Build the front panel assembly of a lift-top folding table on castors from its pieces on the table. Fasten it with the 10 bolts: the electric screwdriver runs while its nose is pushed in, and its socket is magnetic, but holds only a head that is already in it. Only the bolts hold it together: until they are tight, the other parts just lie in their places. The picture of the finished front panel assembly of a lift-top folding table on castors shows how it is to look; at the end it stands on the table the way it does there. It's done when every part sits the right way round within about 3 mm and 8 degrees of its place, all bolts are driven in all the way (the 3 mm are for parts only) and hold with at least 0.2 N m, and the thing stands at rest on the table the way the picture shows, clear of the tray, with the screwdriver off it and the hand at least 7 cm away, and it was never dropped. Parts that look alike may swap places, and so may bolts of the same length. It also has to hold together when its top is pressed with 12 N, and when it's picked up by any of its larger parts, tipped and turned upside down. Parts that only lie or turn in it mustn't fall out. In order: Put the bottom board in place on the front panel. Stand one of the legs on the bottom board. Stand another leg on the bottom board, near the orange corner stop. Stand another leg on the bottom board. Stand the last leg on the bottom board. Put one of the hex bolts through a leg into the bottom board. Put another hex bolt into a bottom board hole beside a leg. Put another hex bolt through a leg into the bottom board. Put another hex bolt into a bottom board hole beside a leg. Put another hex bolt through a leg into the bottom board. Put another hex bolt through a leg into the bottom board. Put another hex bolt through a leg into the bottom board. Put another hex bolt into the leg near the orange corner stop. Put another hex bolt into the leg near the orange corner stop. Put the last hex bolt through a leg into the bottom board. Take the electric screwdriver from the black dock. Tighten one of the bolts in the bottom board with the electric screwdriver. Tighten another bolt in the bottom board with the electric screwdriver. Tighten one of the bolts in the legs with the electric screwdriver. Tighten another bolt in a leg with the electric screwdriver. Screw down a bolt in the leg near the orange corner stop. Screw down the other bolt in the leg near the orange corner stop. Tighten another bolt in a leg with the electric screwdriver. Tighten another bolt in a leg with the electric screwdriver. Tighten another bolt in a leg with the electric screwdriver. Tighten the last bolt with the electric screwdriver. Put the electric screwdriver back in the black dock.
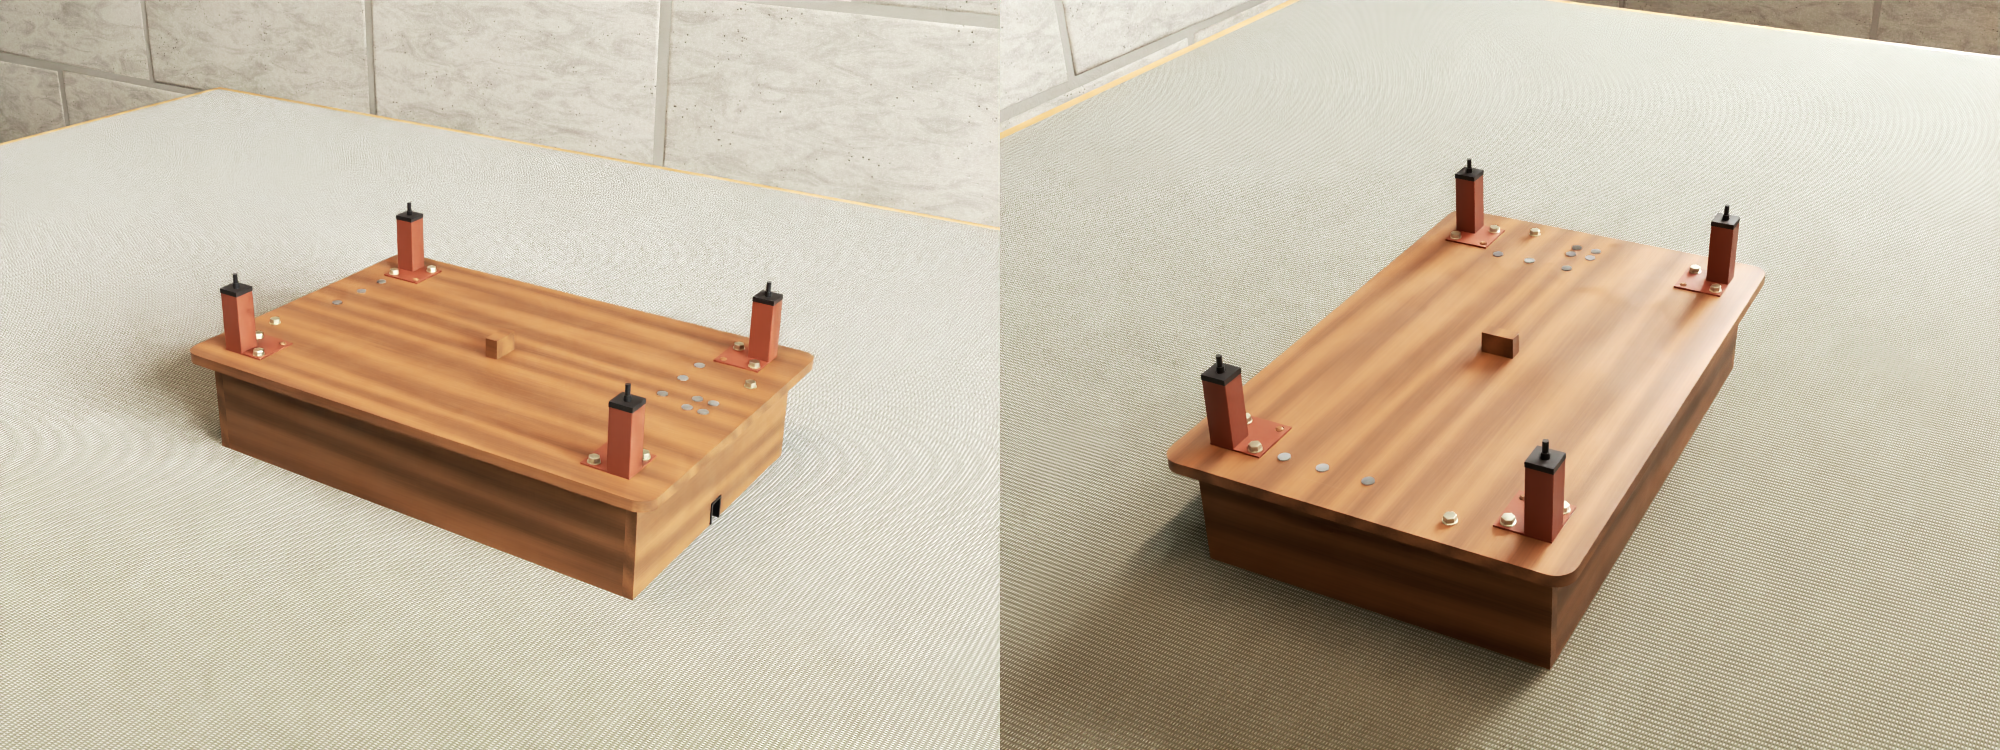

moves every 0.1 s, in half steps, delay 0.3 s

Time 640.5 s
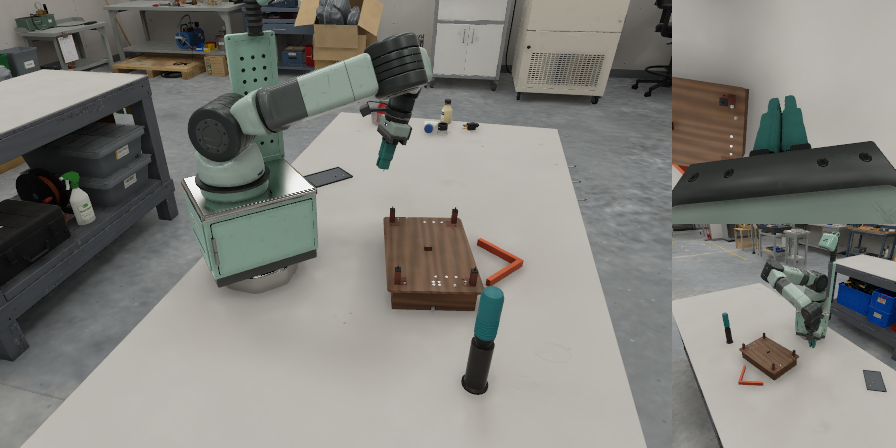C531 R530628538476597493473500596006e528546466

Re471440540
Re471446542
Re471452544
Re471458544
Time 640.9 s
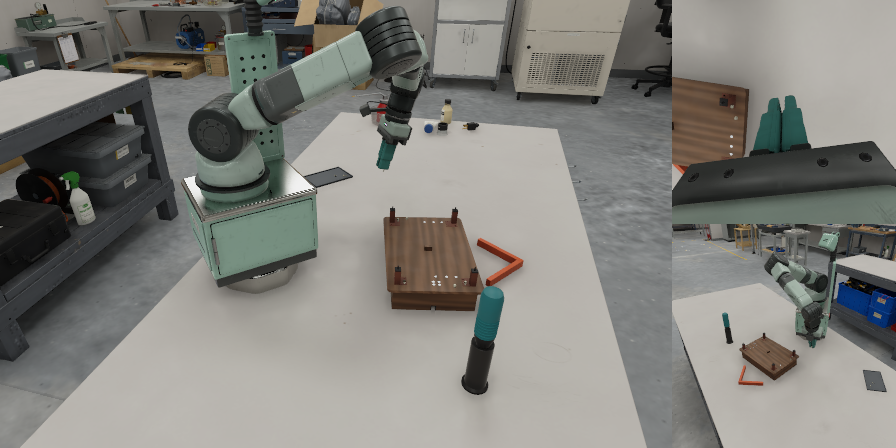C531 R530628538476597493473500596006e523532474

hold
hold
hold
Re497496506
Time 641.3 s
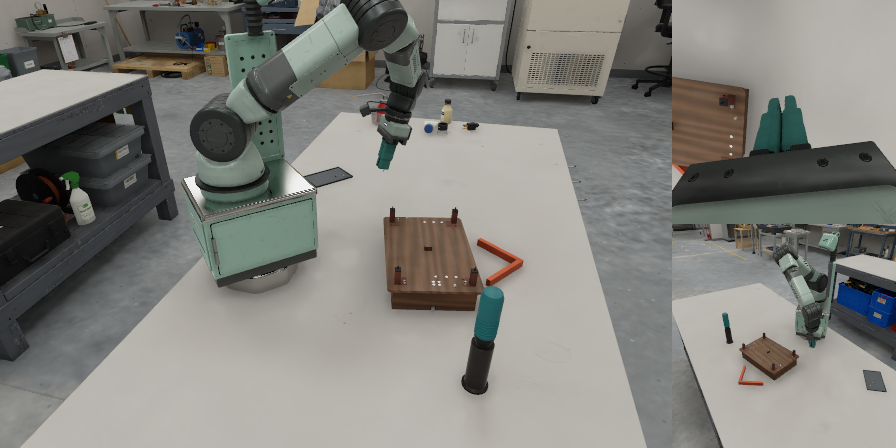C531 R530628538476597493473500596006e517523482

hold
hold
hold
hold
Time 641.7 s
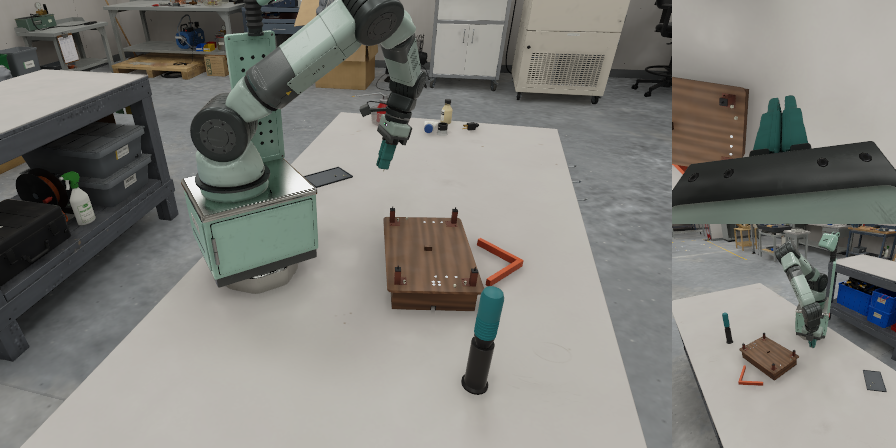C531 R530628538476597493473500596006e517523483

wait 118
R502500500
R505502497499496492500
R510504491497492483500
R514506488494488473500
R518508487496486465500
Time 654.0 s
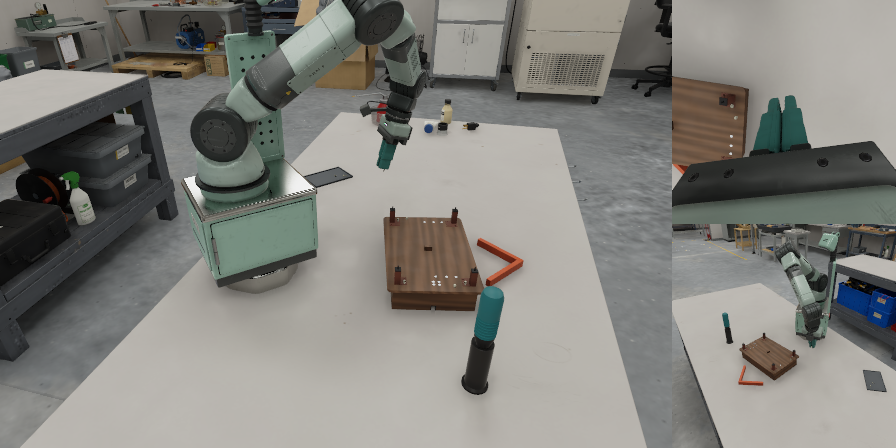C531 R531628538478597493472501596006e516522483

R523510483497486459500
R525508482497486457500
R525504482499486457500
R525502482501486458500
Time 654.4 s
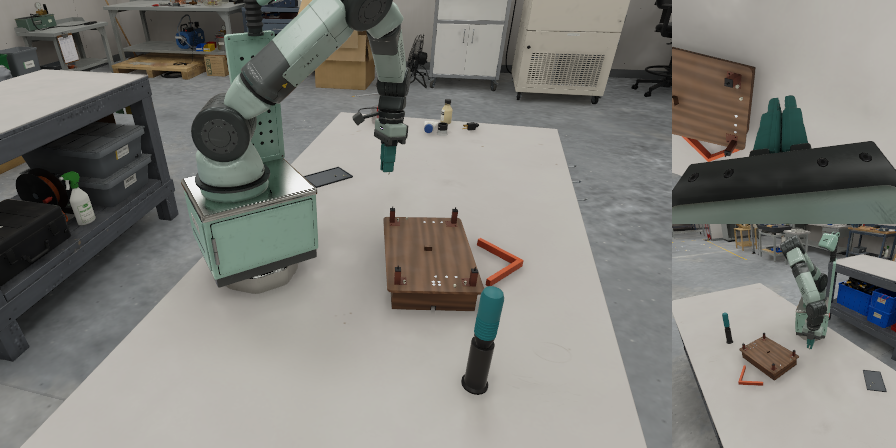C531 R535630534504599488465512593006e510515488

R527500482503486458500
R527496482506488462500
R532488477512484465500e487486490
R541476472519476469500e504490440
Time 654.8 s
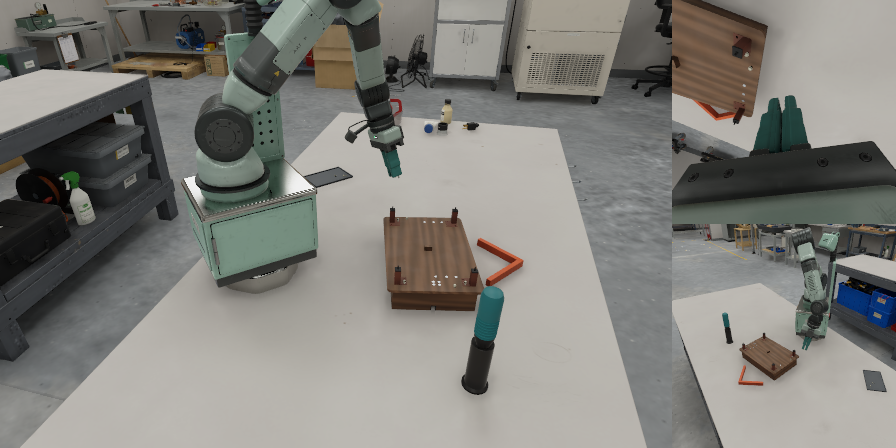C531 R540631531533594490461523589006e503509495

R542472466521466481500
R536474453521456495500
R526490441516452503500
R519518434505450505500
